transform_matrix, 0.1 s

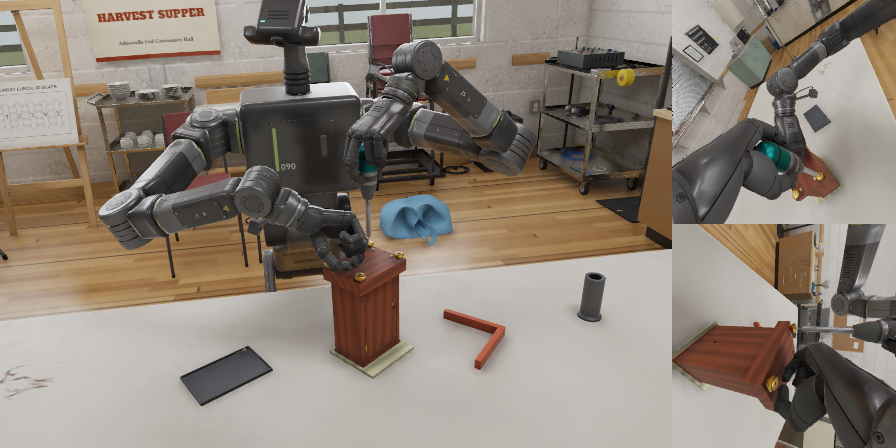R 499 52 199, 58 40 -71, -57 82 0, 0, tips 17 37 106, 19 57 108, 6 44 74, -10 40 66, -21 39 60. L 407 98 346, 2 -3 -100, -50 86 -4, 27, tips 15 -26 124, 24 -68 125, 7 -69 125, -10 -43 56, -22 -42 51. Base. Camera 1331 -71 654, -91 10 -40, 13 99 -5
right matrix: -0.586 -0.570 0.576 0.499 -0.406 0.822 0.400 0.052 -0.701 0.001 -0.713 0.199; gripper: 0.000; thumb: 0.017 0.037 0.106; index: 0.019 0.057 0.108; middle: 0.006 0.044 0.074; ring: -0.010 0.040 0.066; little: -0.021 0.039 0.060
left matrix: -0.864 -0.502 0.023 0.407 -0.503 0.864 -0.032 0.098 -0.003 -0.039 -0.999 0.346; gripper: 0.027; thumb: 0.015 -0.026 0.124; index: 0.024 -0.068 0.125; middle: 0.007 -0.069 0.125; ring: -0.010 -0.043 0.056; little: -0.022 -0.042 0.051
base: 0.000 0.000 0.000

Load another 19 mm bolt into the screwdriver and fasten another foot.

right matrix: -0.586 -0.570 0.576 0.499 -0.406 0.822 0.400 0.051 -0.701 0.001 -0.713 0.199; thumb: 0.018 0.037 0.106; ring: -0.010 0.041 0.066
left matrix: -0.864 -0.502 0.022 0.407 -0.503 0.864 -0.033 0.097 -0.003 -0.040 -0.999 0.345; gripper: 0.012; thumb: 0.017 -0.041 0.120; index: 0.023 -0.062 0.123; middle: 0.006 -0.061 0.122; ring: -0.011 -0.042 0.056; little: -0.021 -0.042 0.051
